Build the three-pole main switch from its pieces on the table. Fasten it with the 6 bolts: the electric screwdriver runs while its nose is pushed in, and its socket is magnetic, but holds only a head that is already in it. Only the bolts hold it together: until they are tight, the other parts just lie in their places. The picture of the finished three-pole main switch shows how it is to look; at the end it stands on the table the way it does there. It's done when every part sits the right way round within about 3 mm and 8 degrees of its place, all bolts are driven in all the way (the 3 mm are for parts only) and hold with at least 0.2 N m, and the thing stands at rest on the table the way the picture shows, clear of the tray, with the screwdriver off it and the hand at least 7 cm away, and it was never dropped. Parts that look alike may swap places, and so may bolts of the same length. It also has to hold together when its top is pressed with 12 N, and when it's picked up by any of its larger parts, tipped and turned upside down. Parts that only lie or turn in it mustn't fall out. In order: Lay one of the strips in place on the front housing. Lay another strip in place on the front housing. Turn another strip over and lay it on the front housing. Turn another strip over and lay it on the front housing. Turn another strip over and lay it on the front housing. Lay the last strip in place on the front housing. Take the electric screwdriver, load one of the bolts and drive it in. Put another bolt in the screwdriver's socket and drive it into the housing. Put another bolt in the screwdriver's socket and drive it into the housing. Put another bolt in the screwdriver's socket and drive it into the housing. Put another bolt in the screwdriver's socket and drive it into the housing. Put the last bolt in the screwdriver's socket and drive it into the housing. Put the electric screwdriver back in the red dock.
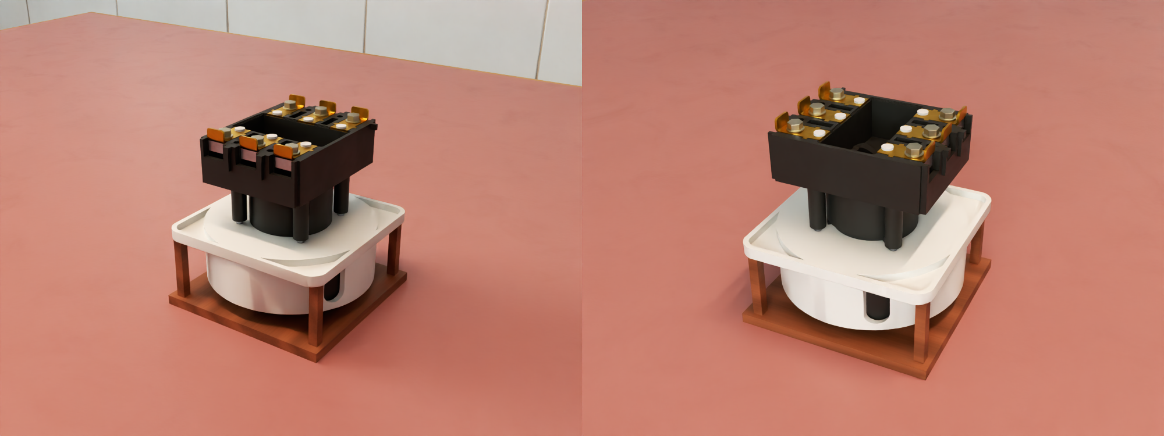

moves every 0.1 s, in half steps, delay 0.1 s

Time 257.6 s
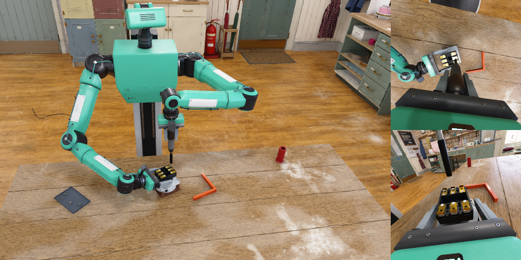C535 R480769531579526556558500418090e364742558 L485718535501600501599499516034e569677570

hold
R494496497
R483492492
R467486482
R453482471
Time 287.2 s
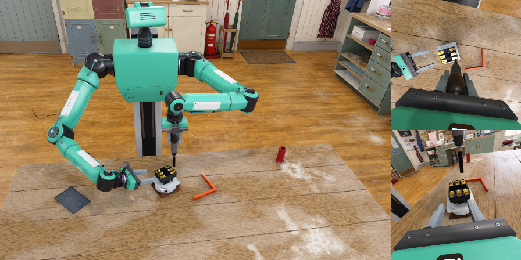C535 R458761520576537553557500418049e349730555 L489718530500600501599500516034e570680571

R402520485480498528500
R401520486480500528500
R400518488482500527500
R400518488482500527500
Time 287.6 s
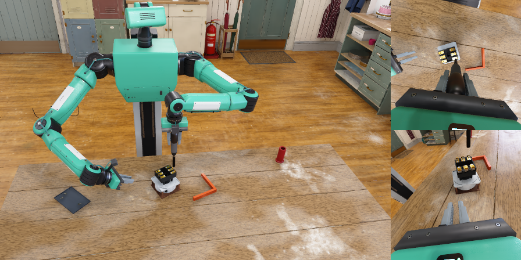C535 R437766517566559547558501418013e335722556 L488718530500600501599500516034e570680571

R401520486480500528500
R400520485480500528500
R400518485480500528500
R397518485480500528500
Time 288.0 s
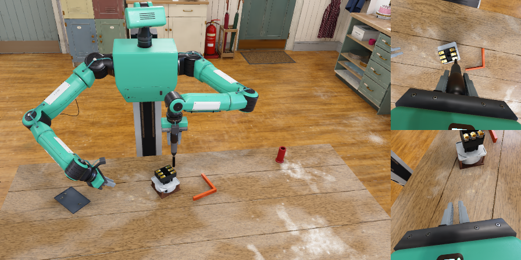C535 R416770513553577537557501418013e323714560 L488718530500600501599500516034e570680571

R400516485480500528500
R401514484482500527500
R402512485482500527500
R401512486480500528500
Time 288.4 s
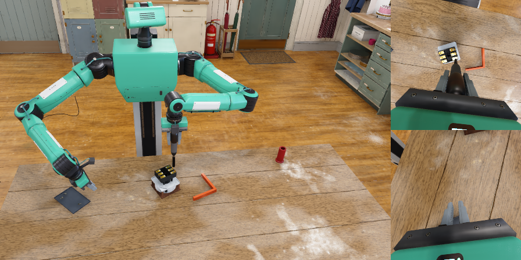C535 R394774510536590525557501418013e314708565 L488718530500600501599500516034e570680571

R401512486480500528500
R404512486480500528500
R409516486483500526500
R418520489483502523500
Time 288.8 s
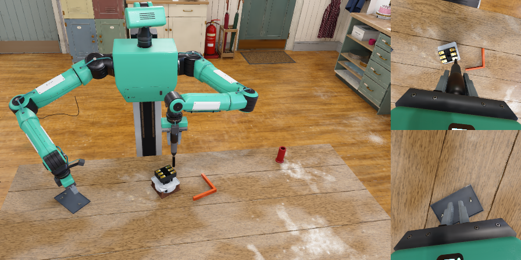C535 R373777506517598512557501418013e307702571 L488718530500600501599500516034e570680571

R431524490486502520500
R446520492489500514500
R462516493493500510500
R476512496496500507500
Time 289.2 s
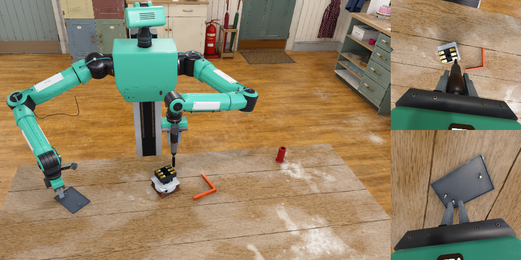C535 R358782504503600502556500417013e304700575 L488718530500600501599500516034e570680571

R489506500
R497500503499500501500
hold
hold
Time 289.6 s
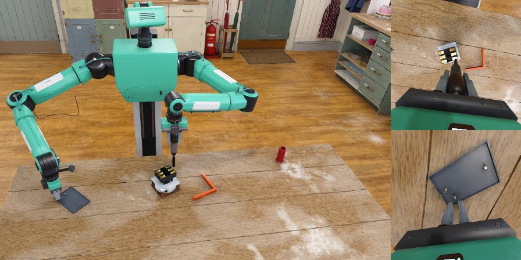C535 R354784503500600500556500417013e303700576 L488718530500600501599500516034e570680571

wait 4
R503498503
R509500506
R517504511499502501500
R518506513
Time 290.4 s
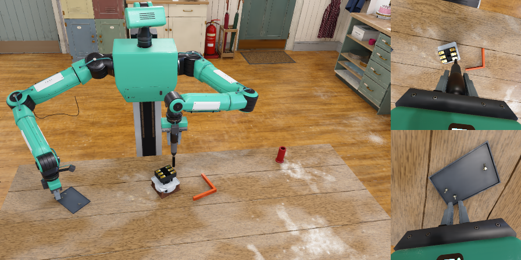C535 R355784504500600500556500417013e303701576 L488718530500600501599500516034e570680571

R514508511500502500500
R507510507
R504512504
hold
